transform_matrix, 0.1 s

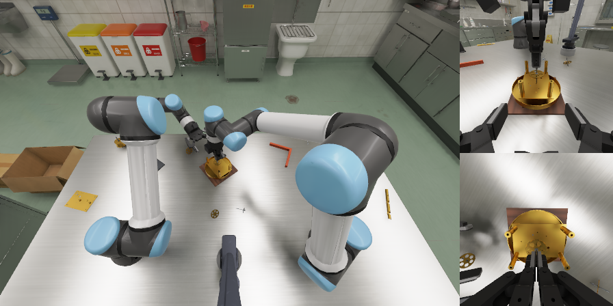R 440 55 119, 0 1 -100, -79 -61 0, 1. L 536 130 84, -74 -58 -34, -61 79 0, 85. Camera -86 -1 856, 60 -1 -80, -2 -100 0
right matrix: 0.612 -0.791 0.002 0.440 -0.791 -0.612 0.006 0.055 -0.004 -0.005 -1.000 0.119; gripper: 0.001
left matrix: -0.268 -0.612 -0.744 0.536 -0.204 0.791 -0.577 0.130 0.941 -0.003 -0.337 0.084; gripper: 0.085

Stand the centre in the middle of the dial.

right matrix: 0.612 -0.791 -0.003 0.440 -0.791 -0.612 0.002 0.055 -0.003 0.001 -1.000 0.118; gripper: 0.000
left matrix: -0.268 -0.612 -0.744 0.536 -0.204 0.791 -0.577 0.130 0.942 -0.003 -0.337 0.084
